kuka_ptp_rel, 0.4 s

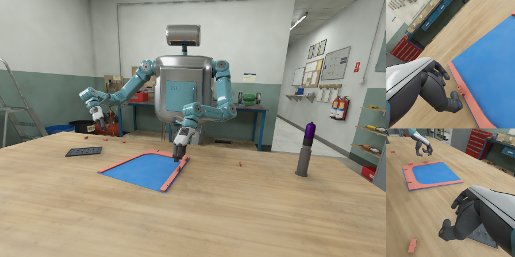R joints 8 42 7 99 76 -82 -12, 404 -325 102, -29 37 -88, 89 44 -11, 20, tips 17 22 107, 17 71 108, 6 43 74. L joints 39 13 -38 82 10 -68 33, 585 117 53, 1 -2 -100, -100 7 -2, 21, tips 17 -21 106, 17 -72 108, 6 -44 74. Torso joints 318. Base. Camera 1230 280 353, -96 -17 -24, -18 98 4

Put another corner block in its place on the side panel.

R: PTP_REL {A1 2.26, A2 -0.73, A3 -1.65, A4 -14.86, A5 11.22, A6 -7.75, A7 -15.36}
R: GRIP(20.4)
